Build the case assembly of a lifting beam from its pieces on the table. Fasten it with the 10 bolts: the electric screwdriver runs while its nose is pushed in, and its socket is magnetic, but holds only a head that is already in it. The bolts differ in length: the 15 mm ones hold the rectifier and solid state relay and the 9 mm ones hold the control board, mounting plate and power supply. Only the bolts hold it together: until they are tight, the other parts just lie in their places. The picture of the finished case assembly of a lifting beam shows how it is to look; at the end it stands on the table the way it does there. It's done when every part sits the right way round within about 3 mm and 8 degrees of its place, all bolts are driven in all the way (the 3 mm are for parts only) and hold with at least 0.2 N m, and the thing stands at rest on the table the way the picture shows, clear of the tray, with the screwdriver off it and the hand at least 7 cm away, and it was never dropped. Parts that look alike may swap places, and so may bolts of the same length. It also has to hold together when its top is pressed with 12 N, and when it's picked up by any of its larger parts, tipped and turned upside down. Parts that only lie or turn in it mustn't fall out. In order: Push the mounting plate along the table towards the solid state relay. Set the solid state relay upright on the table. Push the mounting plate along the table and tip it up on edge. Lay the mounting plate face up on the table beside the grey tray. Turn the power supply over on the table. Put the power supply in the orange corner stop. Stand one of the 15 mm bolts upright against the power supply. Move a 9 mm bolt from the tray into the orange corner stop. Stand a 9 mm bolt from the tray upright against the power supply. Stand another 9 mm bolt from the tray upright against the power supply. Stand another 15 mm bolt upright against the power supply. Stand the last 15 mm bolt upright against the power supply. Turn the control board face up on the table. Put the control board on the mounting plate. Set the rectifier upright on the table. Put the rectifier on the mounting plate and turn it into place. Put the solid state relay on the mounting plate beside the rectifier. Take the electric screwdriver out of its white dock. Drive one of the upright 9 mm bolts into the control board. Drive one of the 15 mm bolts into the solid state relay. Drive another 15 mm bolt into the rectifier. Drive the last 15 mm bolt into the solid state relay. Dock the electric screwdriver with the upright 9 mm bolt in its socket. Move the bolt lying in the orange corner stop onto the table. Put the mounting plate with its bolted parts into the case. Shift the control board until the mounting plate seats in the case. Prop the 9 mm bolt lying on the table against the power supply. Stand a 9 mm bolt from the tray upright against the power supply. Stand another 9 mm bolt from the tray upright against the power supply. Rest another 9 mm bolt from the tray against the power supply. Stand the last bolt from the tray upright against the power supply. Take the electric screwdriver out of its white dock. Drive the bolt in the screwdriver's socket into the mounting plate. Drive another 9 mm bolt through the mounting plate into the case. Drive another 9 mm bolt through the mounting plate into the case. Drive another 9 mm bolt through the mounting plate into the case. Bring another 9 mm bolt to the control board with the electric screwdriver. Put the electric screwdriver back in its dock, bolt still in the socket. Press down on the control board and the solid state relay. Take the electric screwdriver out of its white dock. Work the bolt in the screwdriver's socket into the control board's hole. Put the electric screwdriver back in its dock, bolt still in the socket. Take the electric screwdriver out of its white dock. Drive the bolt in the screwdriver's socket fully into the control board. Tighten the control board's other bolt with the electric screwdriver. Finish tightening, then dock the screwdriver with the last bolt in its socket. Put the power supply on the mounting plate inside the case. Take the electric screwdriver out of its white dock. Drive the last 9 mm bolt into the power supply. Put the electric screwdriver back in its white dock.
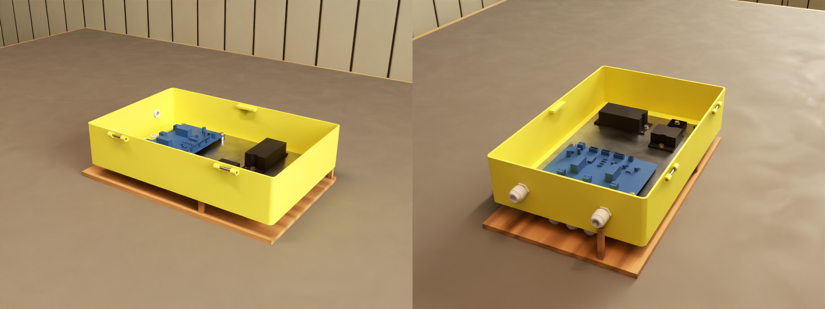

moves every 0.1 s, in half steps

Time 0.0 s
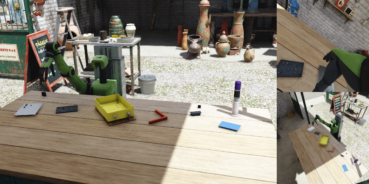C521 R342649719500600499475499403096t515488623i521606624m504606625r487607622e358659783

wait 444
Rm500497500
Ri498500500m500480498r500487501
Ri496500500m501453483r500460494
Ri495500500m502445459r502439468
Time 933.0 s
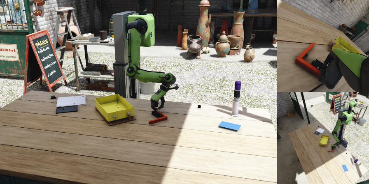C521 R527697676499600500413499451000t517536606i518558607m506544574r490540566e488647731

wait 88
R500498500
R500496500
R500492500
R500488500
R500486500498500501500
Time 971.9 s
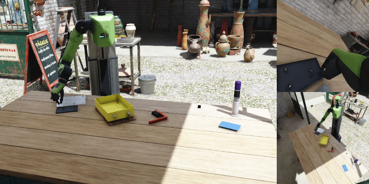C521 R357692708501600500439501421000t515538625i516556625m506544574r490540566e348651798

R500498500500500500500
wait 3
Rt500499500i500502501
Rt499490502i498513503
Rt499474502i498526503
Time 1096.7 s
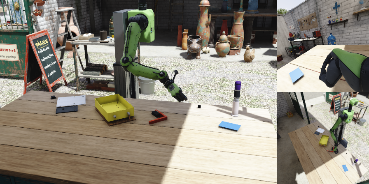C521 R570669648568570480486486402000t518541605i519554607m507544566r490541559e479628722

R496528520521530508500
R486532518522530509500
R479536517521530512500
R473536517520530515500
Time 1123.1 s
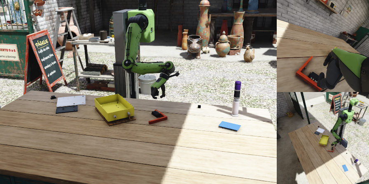C521 R528674674501598482419490442017t517525607i517570608m506543574r490540566e482634727

R501418497472478493500t499495500
R501414497472478493500t500498499
R501412497471478494500
R502408499471480494500
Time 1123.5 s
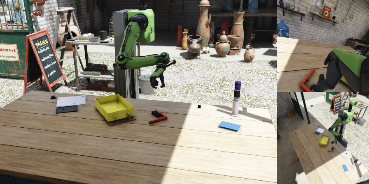C521 R529656673510592463428481433022t517522607i516573608m506543574r490540566e471625721

R502406499471480494500
R504408498469482495500
R502408499470482497500
R502412499469482499500
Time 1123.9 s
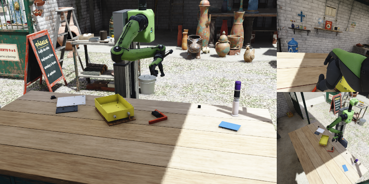C521 R529636672519582445436468430022t517522606i516573608m506543574r490540566e463609713

R502418499470482501500
R504428500472482507500
R505442502477482513500
R507462501485484520500
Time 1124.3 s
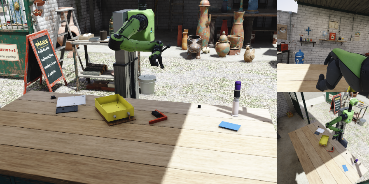C521 R530622672523572434448451430022t517522606i516573608m506543574r490540566e462587705

R508476498493486528500
R506484499498490528500
R504488500500492524500
R504490500500494520500
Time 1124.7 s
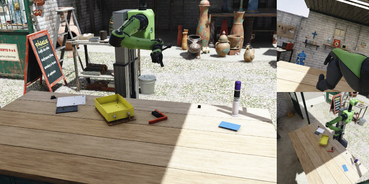C521 R531619671514574434464442427022t517522606i516573608m506543574r490540566e464582703

R504492498499494516500
R502496499498496510500
hold
hold
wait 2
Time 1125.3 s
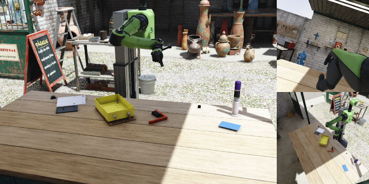C521 R531618671511574434469439427022t517522606i516573608m506543574r490540566e465580703

B500500502
R505498502502498499500 B500500513
R520494504504492498500 B500500530
R537490507504484498500 B500500544
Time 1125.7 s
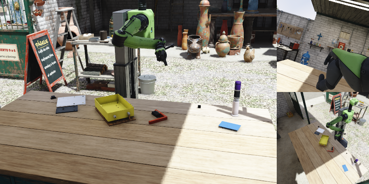C521 R542618674518575436475441423022t517522606i516573608m506543574r490540566e469581702

R540488510504482498500 B500500547
R526492508 B500500537
R496500500500502500500 B501500518
R469508490496512502500 B505500503
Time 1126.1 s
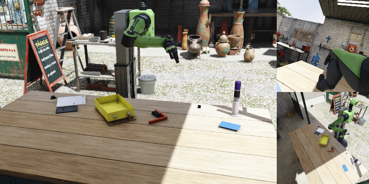C521 R559617680526576440485442420022t517522606i516573608m506543574r490540566e483583700

R461512488494516501500 B513500498
R473510490496514502500 B524500499
R493506494 B535500500
B545500500
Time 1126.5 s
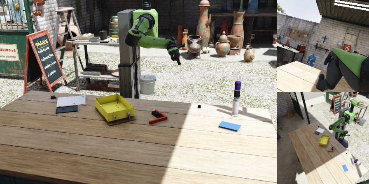C521 R563618675521574436479440423022t517522606i516573608m506543574r490540566e491581697

B553500500
B559500500
B564500500
B568500500
